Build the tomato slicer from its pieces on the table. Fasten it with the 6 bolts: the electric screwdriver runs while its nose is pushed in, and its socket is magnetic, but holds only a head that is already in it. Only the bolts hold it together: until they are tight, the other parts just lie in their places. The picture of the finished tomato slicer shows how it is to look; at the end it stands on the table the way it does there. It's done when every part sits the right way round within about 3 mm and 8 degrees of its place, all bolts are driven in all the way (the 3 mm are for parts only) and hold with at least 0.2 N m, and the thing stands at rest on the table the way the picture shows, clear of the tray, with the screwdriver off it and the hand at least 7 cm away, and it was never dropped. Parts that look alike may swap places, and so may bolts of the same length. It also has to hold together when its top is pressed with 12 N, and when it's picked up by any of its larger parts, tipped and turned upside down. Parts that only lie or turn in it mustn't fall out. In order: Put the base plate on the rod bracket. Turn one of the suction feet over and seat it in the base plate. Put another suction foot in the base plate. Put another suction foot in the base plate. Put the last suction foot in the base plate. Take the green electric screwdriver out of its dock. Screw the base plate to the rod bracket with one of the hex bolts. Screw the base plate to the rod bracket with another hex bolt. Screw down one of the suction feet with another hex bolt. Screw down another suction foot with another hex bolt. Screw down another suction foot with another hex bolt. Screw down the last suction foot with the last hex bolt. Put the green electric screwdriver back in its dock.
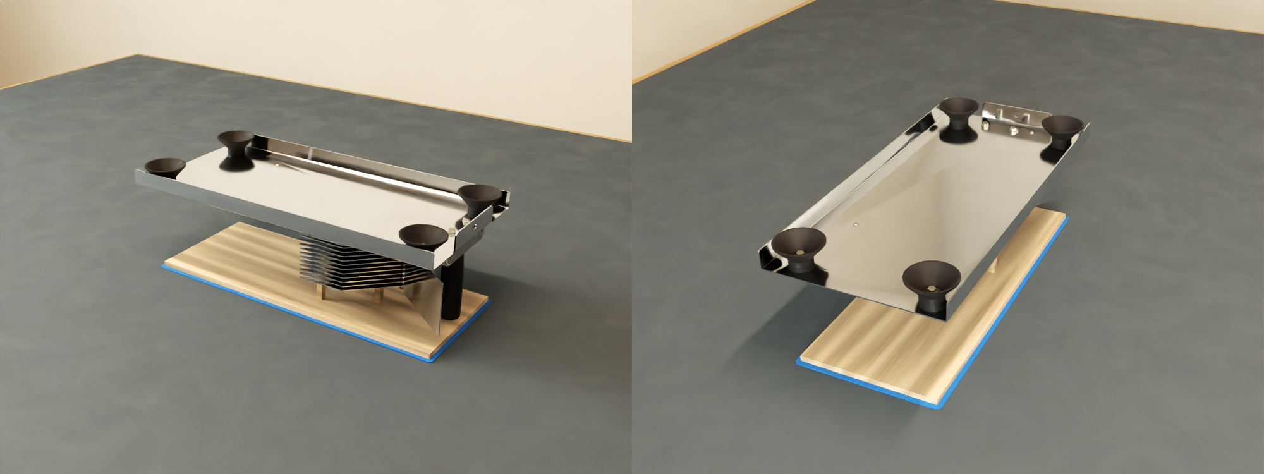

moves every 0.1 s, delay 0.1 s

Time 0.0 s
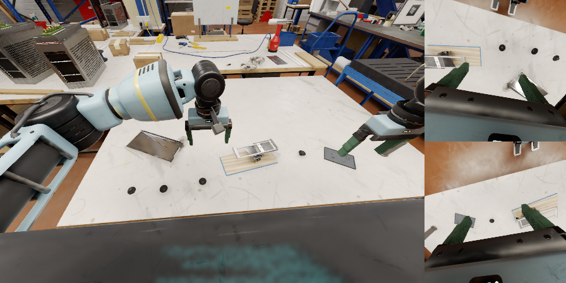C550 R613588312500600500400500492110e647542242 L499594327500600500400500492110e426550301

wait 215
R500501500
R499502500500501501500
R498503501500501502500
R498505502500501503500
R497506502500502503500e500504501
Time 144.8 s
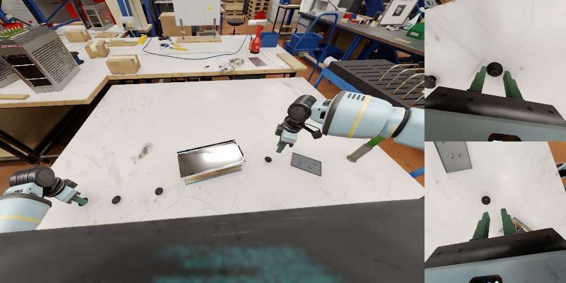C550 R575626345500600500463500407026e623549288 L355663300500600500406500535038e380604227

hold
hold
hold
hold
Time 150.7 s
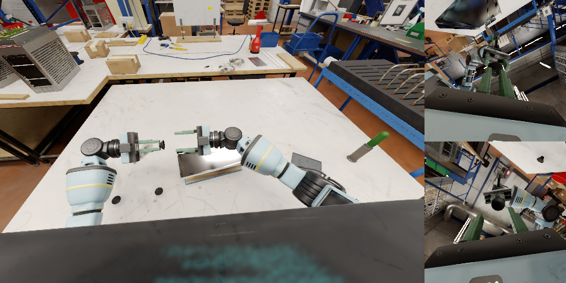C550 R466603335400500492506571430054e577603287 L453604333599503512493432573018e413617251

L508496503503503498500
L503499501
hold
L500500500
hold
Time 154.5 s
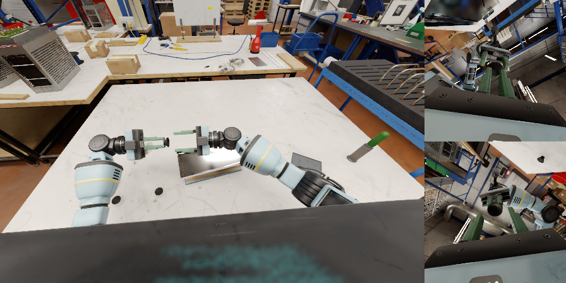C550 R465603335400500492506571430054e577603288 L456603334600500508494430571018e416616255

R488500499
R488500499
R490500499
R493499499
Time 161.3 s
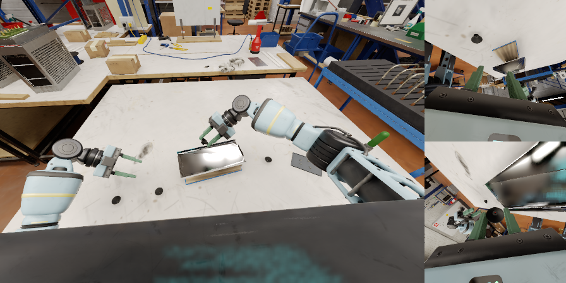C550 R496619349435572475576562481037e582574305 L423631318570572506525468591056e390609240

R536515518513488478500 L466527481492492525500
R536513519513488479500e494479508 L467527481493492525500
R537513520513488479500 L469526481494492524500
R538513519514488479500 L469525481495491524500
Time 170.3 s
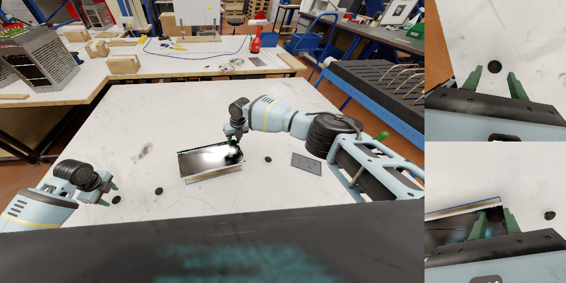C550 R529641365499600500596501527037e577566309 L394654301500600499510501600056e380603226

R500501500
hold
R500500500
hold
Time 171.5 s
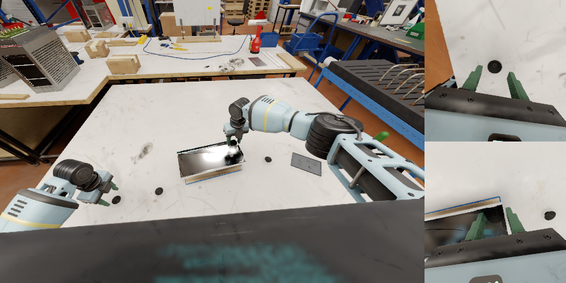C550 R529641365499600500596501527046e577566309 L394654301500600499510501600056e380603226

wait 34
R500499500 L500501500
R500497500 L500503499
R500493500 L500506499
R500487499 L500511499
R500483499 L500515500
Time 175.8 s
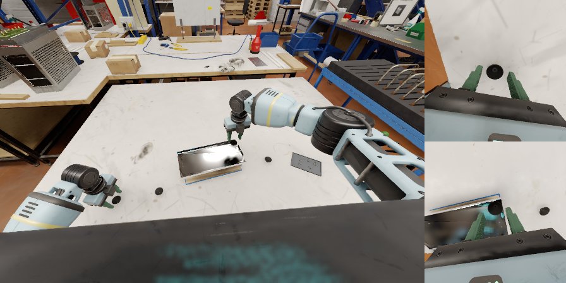C550 R529632365499600500596501527046e580562309 L394662301500600499510501600056e382605225

R500497500 L500504500
L500502499
hold
hold
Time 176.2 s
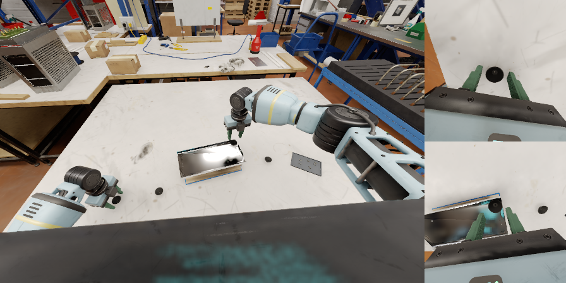C550 R529630365499600500596501527046e580561309 L394664301500600499510501600056e382606225

L500500500500500500460
L500500500500500500460
L500500500500500500460
L500500500500500500461
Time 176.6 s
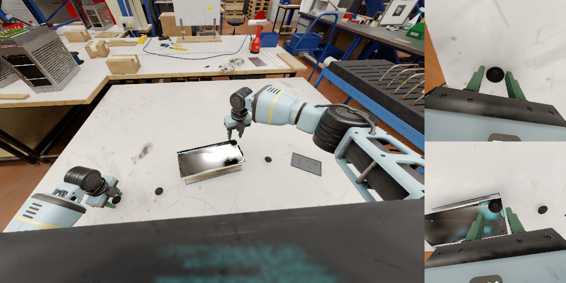C550 R529630365499600500596501527046e580561309 L394664301500600499510501600039e382606225

hold
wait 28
R502500500500502500500 L500498500
R506500500500504500500 L500494500
R513500498500509500500 L501487501500501500500
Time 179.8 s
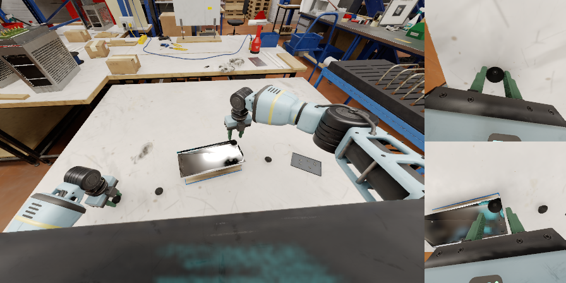C550 R530630365499600500597501525046e580561309 L394664301500600499510501600037e382606225

R521500495500515500500 L504479503500503500500
R528500493500519500500 L508470506500506500500
R533501492500523500500e530497491 L512463507500510500500
R536500491500526500503 L517459510500514500500e492488519
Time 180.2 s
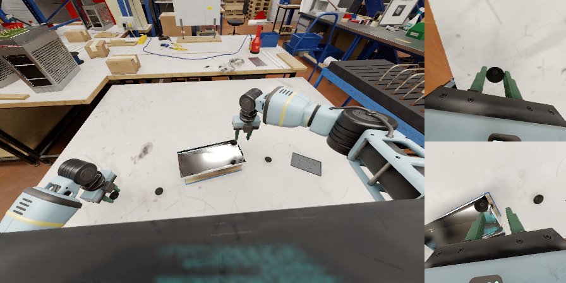C550 R540630363500600500600500501046e589561307 L397653303500600500517500599037e380603227

R536499490500526500500 L520459513499516500500e487479527
R536499490499526500505 L524463516499517500500e486474533
R535499491499526500500 L527469518500518499500e490474534
R534502492499526500500 L530479520500518499500e500482536
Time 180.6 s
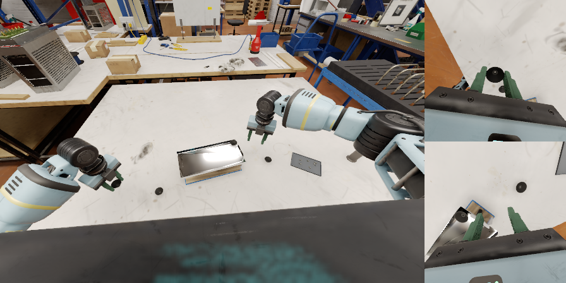C550 R555630359500600500592500462054e603560302 L406636309499600500540501591037e375595238

R533506494500525500500 L534488524500517499500e509490538
R529514494500525500500 L538495527500517500500e517497540
R523522496500526500500 L540497528500517500500e520495540
R518529497500526500505 L540498528500517500500
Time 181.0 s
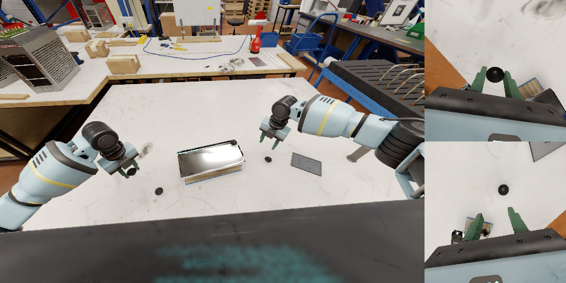C550 R570636355500600500567500426054e613562295 L424631321499600499566501575037e381589259

R514533498500526500500 L538498528500517500500
R512533498500524500500 L538500526500517499500
R512528499500521500500 L538500527501517499500
R509521499500517500505 L539501527501517500500
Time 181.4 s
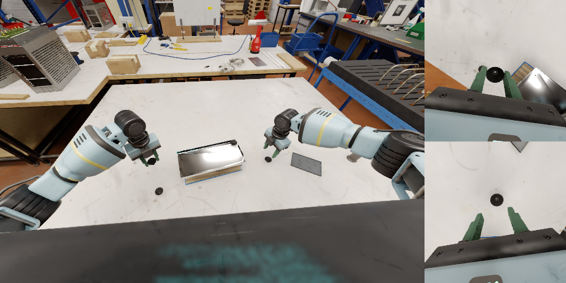C550 R575648355500600500539500408054e613567293 L439630331500600499581501558037e390589270

R505515499500511500505 L542501529501517500500
R503508499500506500497 L541501528501516500500
L537500524500514500500
L528500517500511500500
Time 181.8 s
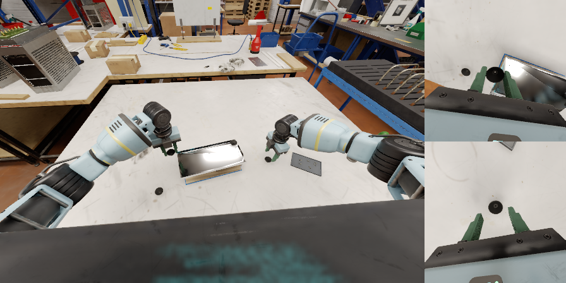C550 R577654355500600500525500403056e612570292 L456631344499600499593501536037e406587283

L517500510501507499500
L508500506501504499500
R499500500 L503500502
hold
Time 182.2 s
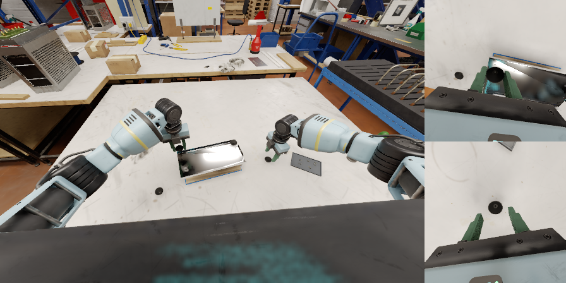C550 R577654355500600500525500403056e613570292 L463631348500600500596500526037e415585288

hold
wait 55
L500501500
L499503500
L499507500
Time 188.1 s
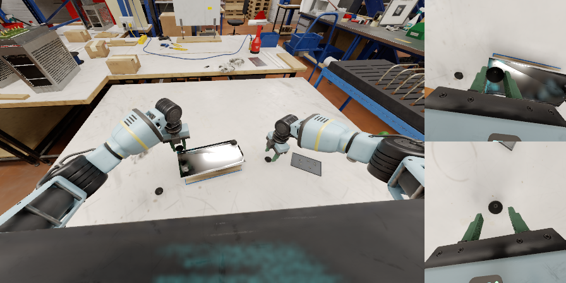C550 R577654355500600500525500403056e612570292 L463631348500600500596500527037e415585288

L500511500
L500514500
L500514499
L500512499
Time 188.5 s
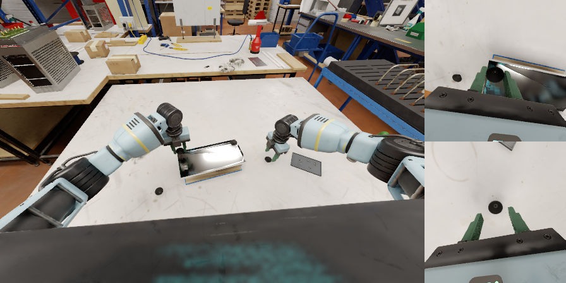C550 R577654355500600500525500403056e612570292 L463636348500600500596500527037e415586288

L501510499
L500508499
L500505500
L499502500
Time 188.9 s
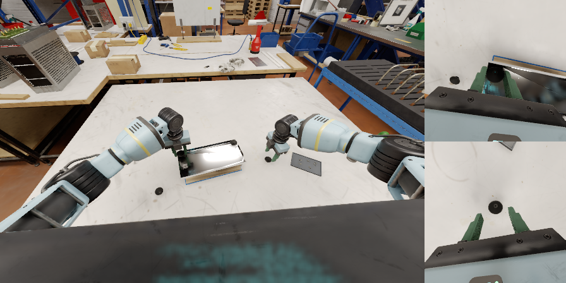C550 R577654355500600500525500403056e612570292 L463640347500600500596500527037e416588287

L500501500
hold
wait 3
L500501500
hold
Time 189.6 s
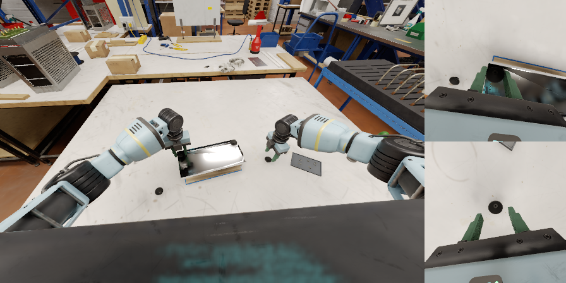C550 R577654355500600500525500403056e612570292 L463641347500600500596500527037e416588287

L500502500
hold
L500502500
hold
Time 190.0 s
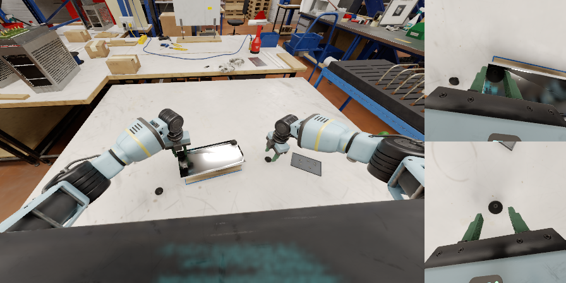C550 R577654355500600500525500403056e612570292 L463642347500600500596500527037e416589286

hold
L500501500
L499501501
hold
L500500500
hold
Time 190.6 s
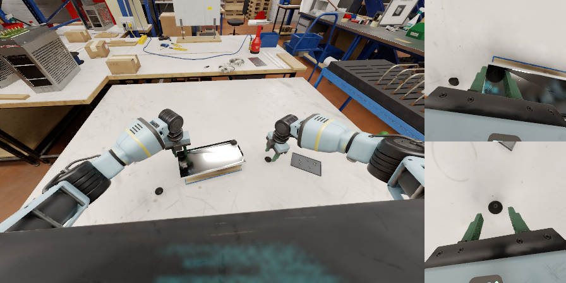C550 R577654355500600500525500403056e612570292 L463642348500600500596500527037e416589287

hold
hold
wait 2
L500500500500500500514
L500500500500500500509
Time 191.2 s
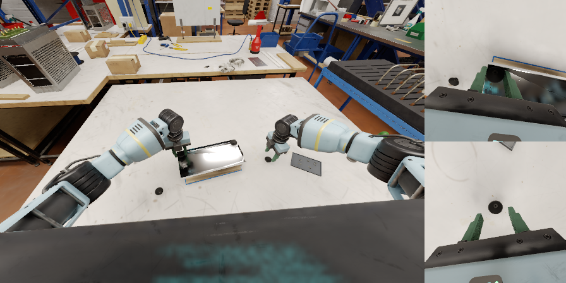C550 R577654355500600500525500403056e612570292 L463642347500600500596500527037e416589286

hold
hold
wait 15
R500502500 L500498500
R500505500 L500495500
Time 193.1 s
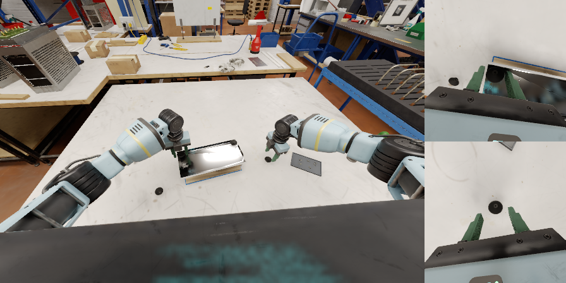C550 R577654355500600500525500403056e612571292 L463642347500600500596500527046e416589286

R499510500 L500489501
R499513500 L500484501
R500515500 L501482500
R500515500 L501483499
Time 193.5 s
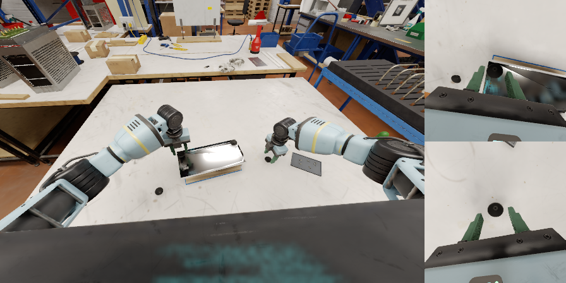C550 R577658355500600500525500403056e611572292 L463636348500600500596500527046e416587287

R500513499 L500486500
R501509499 L499491501
R501505500 L499496501
hold
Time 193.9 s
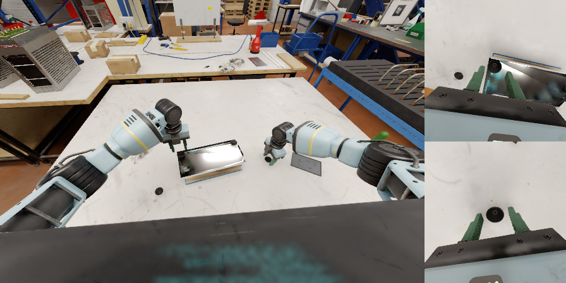C550 R577664354500600500525500403056e609575293 L463631348500600500596500527046e415585288

R500501500
R500501500500500500460
R500500500500500500460
R500500500500500500460
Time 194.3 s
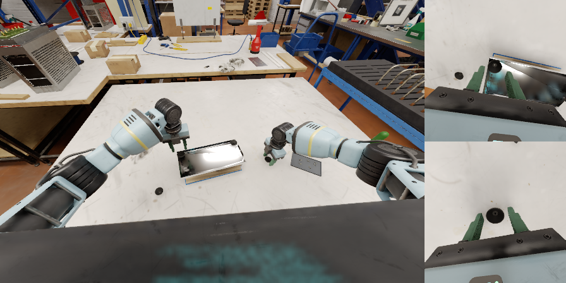C550 R577664354500600500525500403046e609576293 L463631348500600500596500527046e415585288

R500500500500500500461
hold
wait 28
R500498500 L499500498500499500500
R500495499 L496500494500496500500
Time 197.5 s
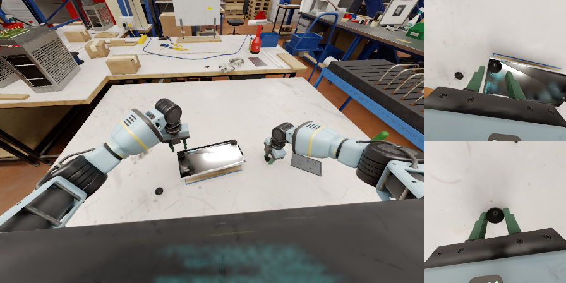C550 R577664354500600500525500403037e609576293 L463631348500600500596500527046e415585288

R500488499500501500500 L491500487500491500500
R499480500500504500500 L487500478500485500500
R497473499500509500500 L482500470500480500505
R494469497500515500500 L477501464500476500500e466506477
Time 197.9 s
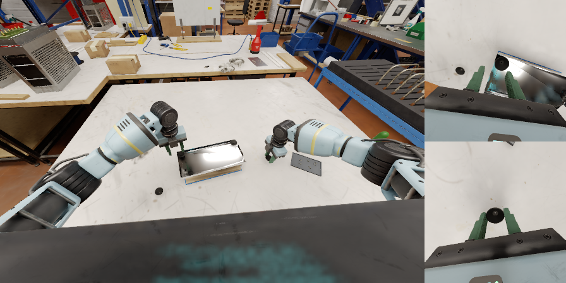C550 R577659354500600500522500403037e611573292 L460631342500600500592500540046e409588284

R492467496500520500500 L475501461500474500504e460498477
R490466496499523500500 L476501461499475500500e462496476
R490467497499524500500 L477507464499474500503
R489467499500525500500e503485502 L480514471499474500500
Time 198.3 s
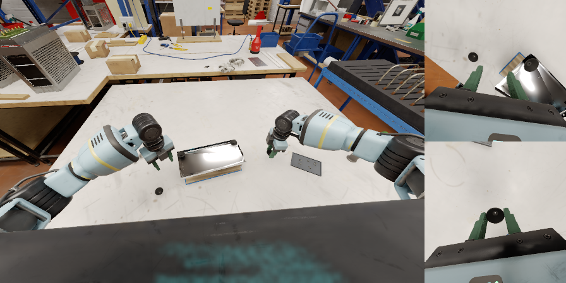C550 R573644353500600500494500400037e615567291 L449631325500600500571500571053e393589274

R485471497500525500500 L483524478499474500500
R481478495499525500500 L488532484499474500500
R475487493499525500500 L492536487500476500500
R470494491500525500500 L494534491500479500500
